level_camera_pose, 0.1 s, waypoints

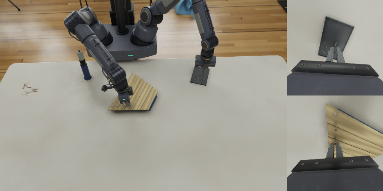R -116 954 728, 15 99 1, -9 1 100, 6. L 319 968 959, 0 100 1, 99 0 -10, 9. Base. Camera 1011, -3 77 63, 100 4 0
R471738432515599501491501600006 L580742490500600501599500490009 B500500500

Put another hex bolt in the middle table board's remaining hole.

R471739432514599501490500599000 L580742490499600501599501490010
